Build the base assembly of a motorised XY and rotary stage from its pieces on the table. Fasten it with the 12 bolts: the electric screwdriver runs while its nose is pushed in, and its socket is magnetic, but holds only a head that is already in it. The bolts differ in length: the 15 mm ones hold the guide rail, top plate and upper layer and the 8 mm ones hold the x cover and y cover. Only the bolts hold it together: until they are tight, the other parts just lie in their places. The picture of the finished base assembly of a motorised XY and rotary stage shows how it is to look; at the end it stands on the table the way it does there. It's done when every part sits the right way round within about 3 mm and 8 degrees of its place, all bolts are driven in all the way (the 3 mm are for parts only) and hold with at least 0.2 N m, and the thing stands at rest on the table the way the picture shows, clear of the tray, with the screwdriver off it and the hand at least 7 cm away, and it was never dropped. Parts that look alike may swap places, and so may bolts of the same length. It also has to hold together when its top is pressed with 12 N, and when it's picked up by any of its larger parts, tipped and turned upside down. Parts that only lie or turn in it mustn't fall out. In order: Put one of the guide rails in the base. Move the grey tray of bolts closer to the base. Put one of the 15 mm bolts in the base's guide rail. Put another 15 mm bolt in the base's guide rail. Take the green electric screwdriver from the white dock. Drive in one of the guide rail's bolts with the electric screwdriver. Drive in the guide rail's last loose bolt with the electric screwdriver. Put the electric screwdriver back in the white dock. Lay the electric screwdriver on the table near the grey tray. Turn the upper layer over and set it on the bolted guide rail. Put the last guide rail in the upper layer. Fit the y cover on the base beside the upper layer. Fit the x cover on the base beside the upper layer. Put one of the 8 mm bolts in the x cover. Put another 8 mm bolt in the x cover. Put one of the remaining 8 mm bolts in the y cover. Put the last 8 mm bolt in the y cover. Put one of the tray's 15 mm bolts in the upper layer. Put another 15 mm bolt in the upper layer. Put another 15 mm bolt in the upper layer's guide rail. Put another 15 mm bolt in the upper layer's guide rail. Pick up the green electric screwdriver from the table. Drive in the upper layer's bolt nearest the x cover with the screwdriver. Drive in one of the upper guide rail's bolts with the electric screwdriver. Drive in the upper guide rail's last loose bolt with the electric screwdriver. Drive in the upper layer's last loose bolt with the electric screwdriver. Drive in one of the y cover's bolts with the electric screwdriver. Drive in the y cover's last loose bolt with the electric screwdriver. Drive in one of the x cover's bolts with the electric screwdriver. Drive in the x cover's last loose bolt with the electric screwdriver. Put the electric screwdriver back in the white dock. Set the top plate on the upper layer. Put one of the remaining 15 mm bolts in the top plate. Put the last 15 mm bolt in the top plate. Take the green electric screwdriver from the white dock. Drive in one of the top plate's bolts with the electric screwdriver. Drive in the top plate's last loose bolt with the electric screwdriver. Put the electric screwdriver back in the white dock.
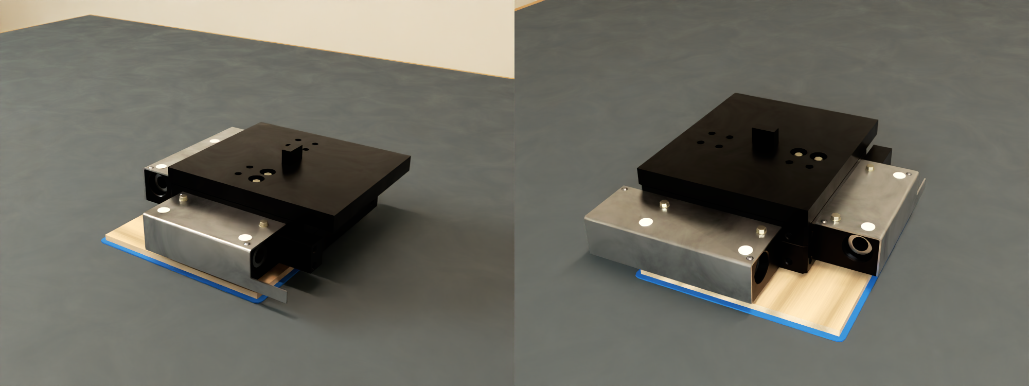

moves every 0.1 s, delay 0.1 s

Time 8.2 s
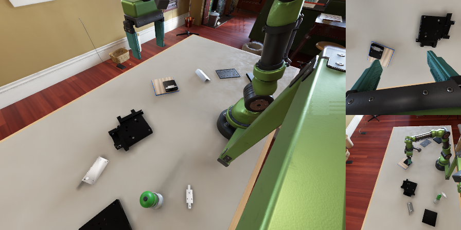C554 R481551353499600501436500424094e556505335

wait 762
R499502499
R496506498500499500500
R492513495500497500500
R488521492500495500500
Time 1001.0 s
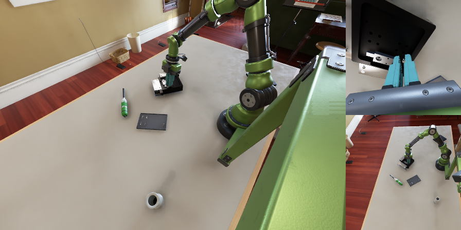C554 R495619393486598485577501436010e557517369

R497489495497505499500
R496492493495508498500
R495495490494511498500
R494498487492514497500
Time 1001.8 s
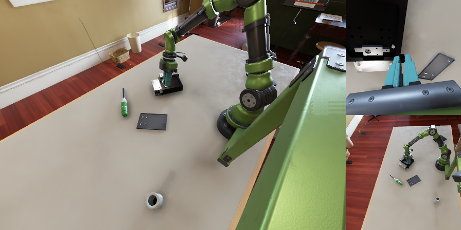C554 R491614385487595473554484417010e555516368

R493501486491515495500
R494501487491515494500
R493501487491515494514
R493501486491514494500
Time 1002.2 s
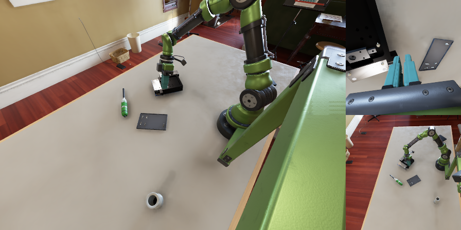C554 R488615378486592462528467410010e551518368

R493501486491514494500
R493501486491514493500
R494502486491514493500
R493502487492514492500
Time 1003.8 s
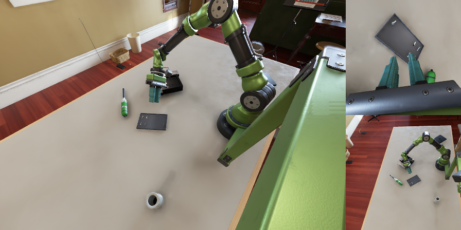C554 R476617354486570430438439451024e538527370

R493503486491510489500
R494503486491510488500
R494502487491510487500
R493502487491510487500
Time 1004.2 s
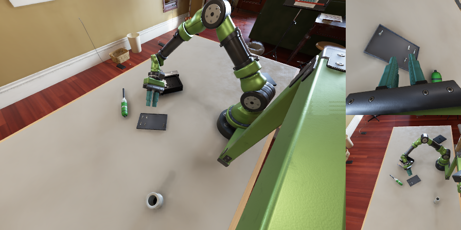C554 R473618348486562423421446470024e534530370

R493503487492509488500
R493502487492509487500
R494502487491509487500
R494503487491508487500
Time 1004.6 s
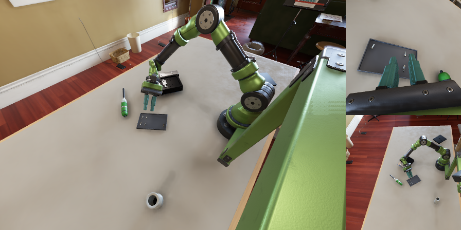C554 R470619342486554417408463491024e529535369

R493504487491508486500
R492503487491507486500
R493504488492507486500
R495506488493506487500
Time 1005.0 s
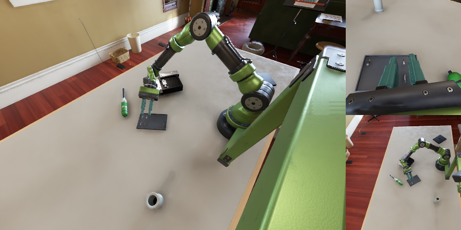C554 R467621337487545412402480505024e526539369

R495507490493505490500
R497509493495504492500
R498508496497502495500
R499507498
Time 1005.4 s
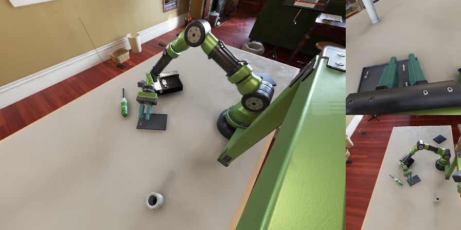C554 R465624332487539409401498514024e522543369

R499505500
hold
hold
hold
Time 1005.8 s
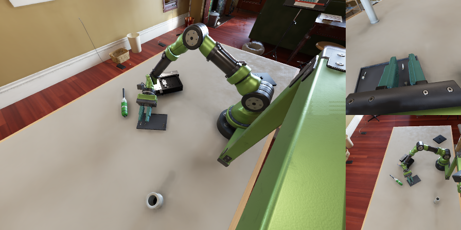C554 R465626332487538409401499514024e521546369

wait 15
R500500500500500500486
hold
R501501499
R501502499
R501502500
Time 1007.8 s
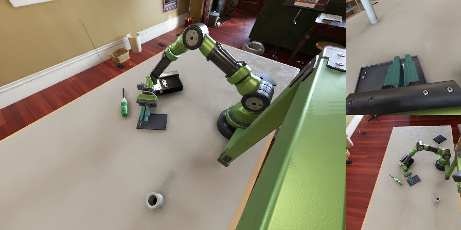C554 R465626332487538409401499514010e521545369

R501503500500499500500
R502503500
R502503499
R501503500
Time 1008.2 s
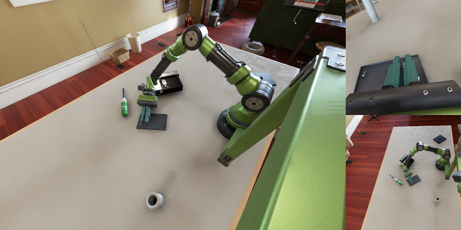C554 R466627332488538408401499513010e521546369

R500503500
R500503500
R500504500
R500504500
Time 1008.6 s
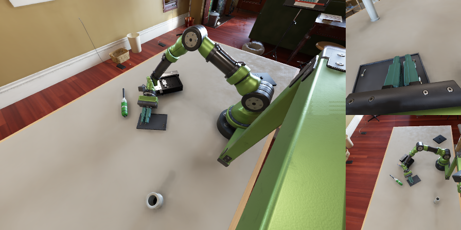C554 R466629332488538408401499513010e520547369

hold
R500501500
R500501500
hold
hold
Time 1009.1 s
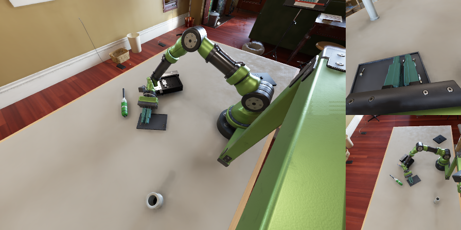C554 R466630332488538408401499513010e520548370

hold
Re503502505
hold
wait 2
R500500500500499500490
